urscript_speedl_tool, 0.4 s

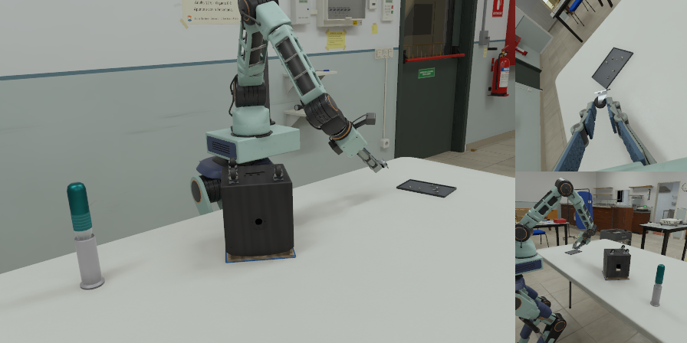R 319 354 1243, 59 65 48, 25 41 -88, 23. Base. Camera 1216, -1 28 96, 100 5 0

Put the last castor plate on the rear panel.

speedl(in_tool([0.008, 0.015, -0.071, 0.06, 0.34, 0.65]), a=5)
rq_move(255)
set_base([0.000, 0.000, 0.000])
